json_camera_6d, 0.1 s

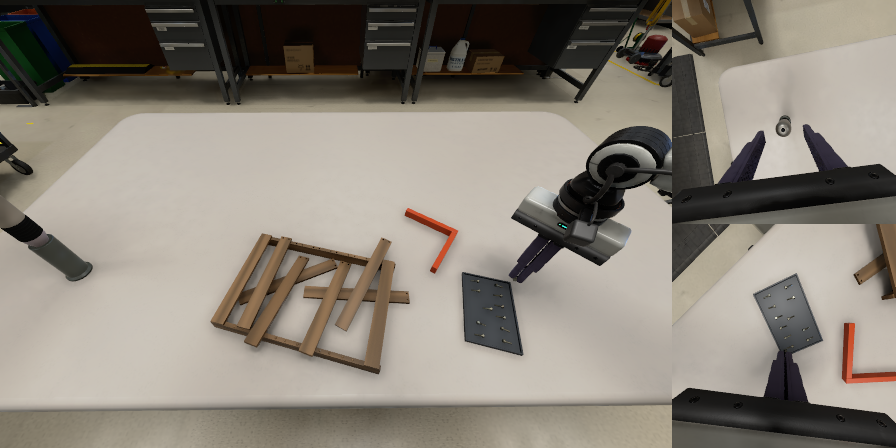R 351 94 519, 0 67 74, -67 -55 50, 2. L -548 -77 385, -20 63 75, 4 -76 65, 70. Base. Head 0 48. Camera 509, 0 -67 -74
{"right": {"position": [0.351, 0.094, 0.519], "rotation": [-0.738, 0.501, -0.452, -0.675, -0.547, 0.496], "gripper": 0.002}, "left": {"position": [-0.548, -0.077, 0.385], "rotation": [-0.978, -0.166, -0.126, 0.044, -0.756, 0.653], "gripper": 0.070}, "base": [0.000, 0.000, 0.000], "head": [0.000, 0.838]}

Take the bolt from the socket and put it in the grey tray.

{"right": {"position": [0.346, 0.097, 0.517], "rotation": [-0.789, 0.456, -0.412, -0.615, -0.584, 0.530], "gripper": 0.000}, "left": {"position": [-0.548, -0.077, 0.385], "rotation": [-0.978, -0.166, -0.126, 0.044, -0.756, 0.653], "gripper": 0.070}, "base": [0.000, 0.000, 0.000], "head": [0.001, 0.838]}
